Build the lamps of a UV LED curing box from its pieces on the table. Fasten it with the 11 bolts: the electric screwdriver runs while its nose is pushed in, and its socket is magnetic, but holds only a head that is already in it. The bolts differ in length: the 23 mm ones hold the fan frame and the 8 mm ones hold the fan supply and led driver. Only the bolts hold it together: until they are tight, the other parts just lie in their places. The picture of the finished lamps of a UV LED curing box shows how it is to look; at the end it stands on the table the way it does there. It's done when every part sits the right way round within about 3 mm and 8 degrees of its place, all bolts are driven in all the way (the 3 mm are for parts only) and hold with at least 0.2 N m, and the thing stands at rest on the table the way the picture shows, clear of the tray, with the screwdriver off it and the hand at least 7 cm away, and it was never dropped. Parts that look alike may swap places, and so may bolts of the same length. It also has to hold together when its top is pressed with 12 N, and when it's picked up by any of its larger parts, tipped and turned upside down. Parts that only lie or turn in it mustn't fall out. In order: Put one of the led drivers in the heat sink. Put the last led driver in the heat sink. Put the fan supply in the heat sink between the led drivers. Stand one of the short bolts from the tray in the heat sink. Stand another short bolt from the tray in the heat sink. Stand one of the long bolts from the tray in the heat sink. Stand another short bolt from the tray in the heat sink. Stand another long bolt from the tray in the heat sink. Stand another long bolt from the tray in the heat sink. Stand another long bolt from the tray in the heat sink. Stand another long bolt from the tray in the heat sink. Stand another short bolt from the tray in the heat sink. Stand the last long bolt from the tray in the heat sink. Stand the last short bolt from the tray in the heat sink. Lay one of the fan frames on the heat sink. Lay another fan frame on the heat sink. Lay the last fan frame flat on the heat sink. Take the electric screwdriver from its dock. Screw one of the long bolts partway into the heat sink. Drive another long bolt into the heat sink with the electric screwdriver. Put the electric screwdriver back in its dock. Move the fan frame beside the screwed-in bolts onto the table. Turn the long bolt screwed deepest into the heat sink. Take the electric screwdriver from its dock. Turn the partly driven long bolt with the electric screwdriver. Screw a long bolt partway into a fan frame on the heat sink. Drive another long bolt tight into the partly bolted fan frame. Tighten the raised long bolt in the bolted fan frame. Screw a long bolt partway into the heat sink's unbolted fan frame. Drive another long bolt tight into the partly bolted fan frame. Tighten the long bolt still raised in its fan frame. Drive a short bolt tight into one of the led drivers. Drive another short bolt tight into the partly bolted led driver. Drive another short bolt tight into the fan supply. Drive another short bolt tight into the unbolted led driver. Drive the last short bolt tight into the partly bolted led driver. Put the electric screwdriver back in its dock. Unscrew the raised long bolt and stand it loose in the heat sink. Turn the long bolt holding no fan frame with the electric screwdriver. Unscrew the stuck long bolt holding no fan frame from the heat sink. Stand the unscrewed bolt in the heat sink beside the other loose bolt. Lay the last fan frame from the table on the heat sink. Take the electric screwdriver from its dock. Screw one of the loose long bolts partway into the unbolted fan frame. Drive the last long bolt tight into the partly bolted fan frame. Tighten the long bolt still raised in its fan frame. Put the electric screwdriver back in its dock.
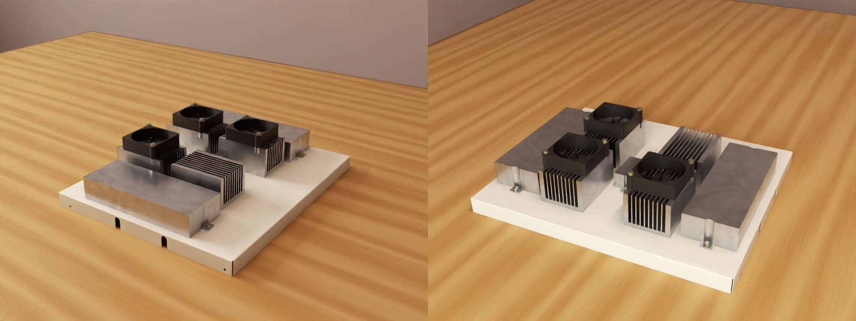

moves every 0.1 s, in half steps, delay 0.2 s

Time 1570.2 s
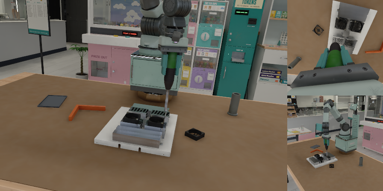C519 R526547457500600500401500485037e489436507

hold
hold
hold
hold
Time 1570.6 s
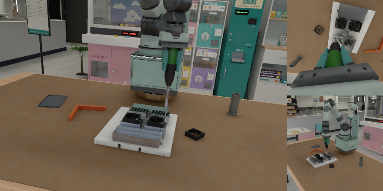C519 R526545457500600500401500485037e489435509

hold
R500496500
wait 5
R500498500500502500500
R500498500500512500500
R500498500500528500500
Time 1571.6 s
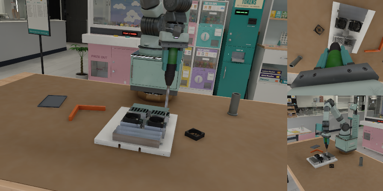C519 R526544457500600500401500486037e489434509

R500498500500546500500
R500498500500562500500
R500496500500578500500
R500496500500592500500
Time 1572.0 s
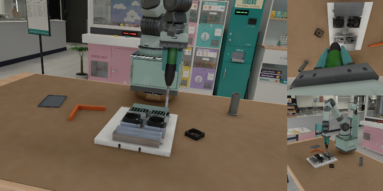C519 R526545457500600500401500516037e492433509

R499496498500600500500
R499498498501598502500
R499498498500600500500
R500498500500602500500
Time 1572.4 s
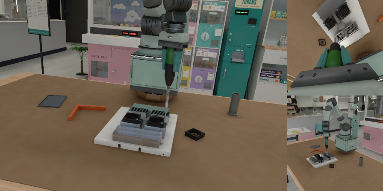C519 R526544457500600500433500574037e499431511

R500498500500602500500
R500498500500600500500
R500498500500598500500
R500496500500602500500
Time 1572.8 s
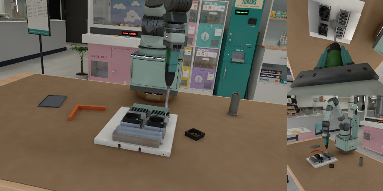C519 R526545457500600500499500600037e505429512

R500496500500600500500
R500496500500600500500
R500498500500600500500
R500498500500602500500
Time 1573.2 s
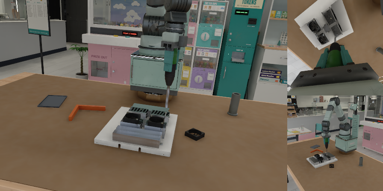C519 R526544457500600500565500576037e510428513

R500498500500602500500
R500498500500600500500
R500496500500600500500
R500496500500600500500
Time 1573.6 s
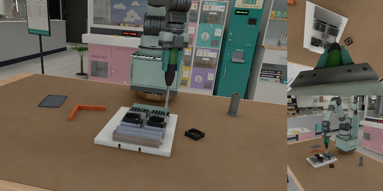C519 R526544457500600500599500513037e514428513

R500496500500602500500
R500498500500602500500
R500498500500600500500
R500498500500600500500
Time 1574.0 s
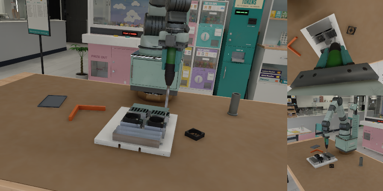C519 R526544457500600500583500445037e519428514

R500498500500600500500
R500498500500600500500
R502498499500600500500
R502496499500598500500
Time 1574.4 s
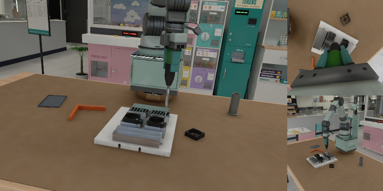C519 R526544457500600500526500404037e523428514

R500496500500588500500
R500498500498574501500
R501498502500556500500
R501498502500538500500
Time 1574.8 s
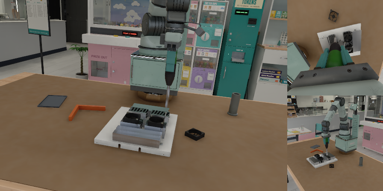C519 R526544457500600500464500407037e527428515

R498498501500522500500
hold
hold
hold
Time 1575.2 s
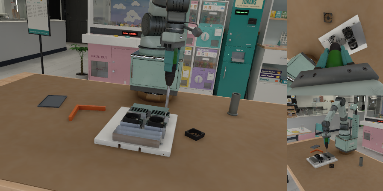C519 R526544457500600500448500415037e528428515

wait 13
R500500500
R500506500
R500510500
R499510498
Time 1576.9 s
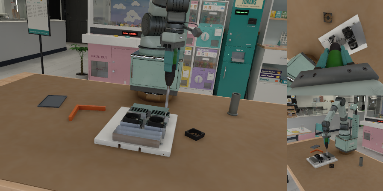C519 R526545457500600500448500415037e528429514

R499510498
R501510497
R502508499
R500508500
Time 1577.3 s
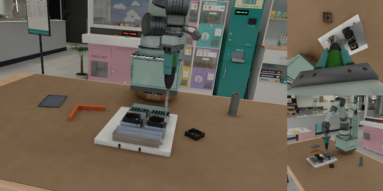C519 R526548456500600500448500415037e529430512

R499510503
R500510500
R500498500
R500496500
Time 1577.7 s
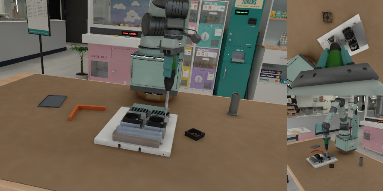C519 R526550456500600500448500415037e529430511

hold
hold
hold
hold
hold
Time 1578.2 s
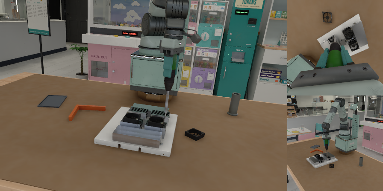C519 R526549456500600500448500415037e529430511

hold
R500498500500496500500
R500500500500492500500
R500500500500486500500
R500500500500482500500
R500500500500482500500
R500500500500486500500
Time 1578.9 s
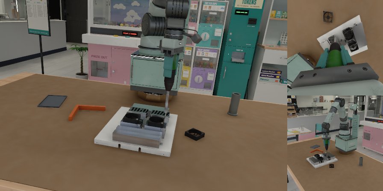C519 R526549456500600500454500411037e528430511

R500500500500492500500
hold
hold
hold
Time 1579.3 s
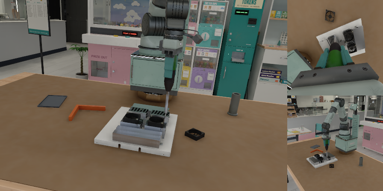C519 R526550456500600500462500408037e528430511

hold
hold
hold
hold
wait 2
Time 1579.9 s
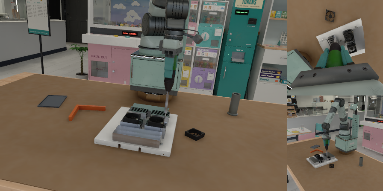C519 R526550456500600500462500408037e528430511

hold
hold
hold
hold
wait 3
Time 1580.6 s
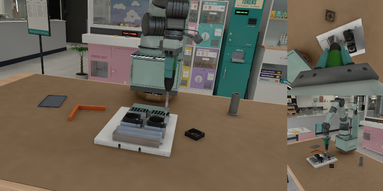C519 R526550456500600500462500408037e528430511

hold
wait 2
R500496500
hold
hold
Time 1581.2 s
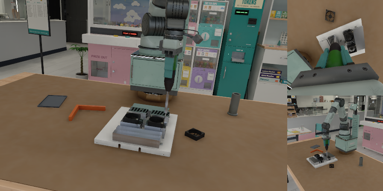C519 R526550456500600500462500408037e528430511

hold
hold
hold
hold
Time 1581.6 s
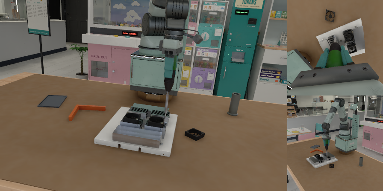C519 R526550456500600500462500408037e528430511

hold
hold
hold
hold
hold
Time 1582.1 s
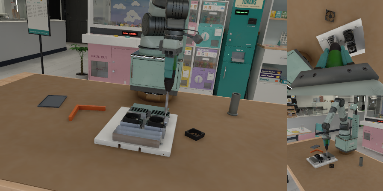C519 R526550456500600500462500408037e528430511

hold
R500496500500498500500
R500496500500494500500
R500496500500492500500
